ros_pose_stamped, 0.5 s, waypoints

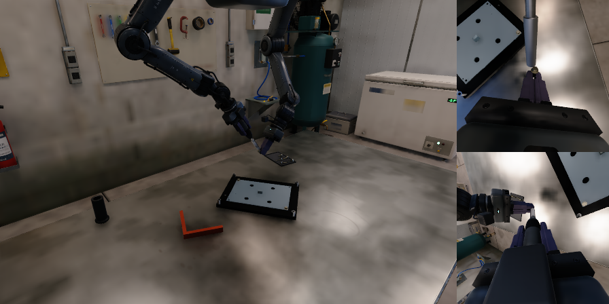R 12 -20 229, 13 54 -83, 19 -84 -52, 32. L 33 75 102, -9 -59 -80, -93 33 -13, 5. Base. Camera 814 -782 608, -70 58 -40, 64 77 -1
right_pose: {position: {x: 0.0123, y: -0.0196, z: 0.2286}, orientation: {x: -0.954, y: -0.072, z: -0.091, w: 0.278}}
right_gripper: {position: 0.0317}
left_pose: {position: {x: 0.0325, y: 0.0753, z: 0.1022}, orientation: {x: 0.532, y: -0.787, z: 0.228, w: 0.213}}
left_gripper: {position: 0.0046}
base: {forward: 0.0000, left: 0.0000, turn_left: 0.000}

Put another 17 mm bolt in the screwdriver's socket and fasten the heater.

right_pose: {position: {x: 0.0125, y: -0.0206, z: 0.2302}, orientation: {x: -0.954, y: -0.074, z: -0.095, w: 0.276}}
right_gripper: {position: 0.0218}
left_pose: {position: {x: 0.0386, y: 0.0701, z: 0.1122}, orientation: {x: 0.481, y: -0.814, z: 0.264, w: 0.188}}
left_gripper: {position: 0.0000}
base: {forward: 0.0000, left: -0.0003, turn_left: 0.000}
